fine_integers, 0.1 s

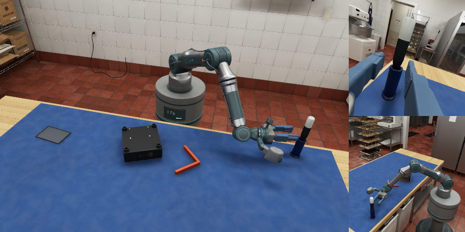R 479 647 135, -18 98 -1, 98 18 0, 48. Base. Camera 1474 281 884, -79 -17 -59, -23 97 3
47899,64667,13456,-10744,-12984,-10720,4766,0,0,0

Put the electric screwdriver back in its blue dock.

done
